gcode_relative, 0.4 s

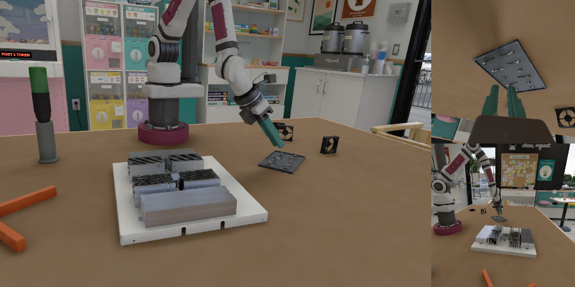R 334 218 68, 9 61 -79, -100 4 -9, 13. Camera 949 -277 298, -85 43 -30, 43 90 5

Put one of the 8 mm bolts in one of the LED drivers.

G91 G1 X15.2 Y26.1 Z-2.1 A15.4 B3.8 C-24.3 S12.2
